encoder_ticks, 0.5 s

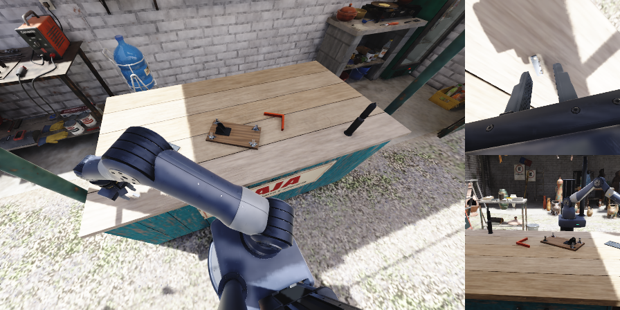R joints -56 61 57 0 62 1, 388 488 806, -1 0 -100, -82 57 0, 32. Torso joints 455. Base. Camera 9 133 1469, 54 -18 -82, -31 -95 0
1410,2741,2695,2050,2753,2059,32,455,0,0,2048

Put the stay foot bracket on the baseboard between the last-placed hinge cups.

1409,2768,2700,2045,2715,2063,16,455,0,0,2048
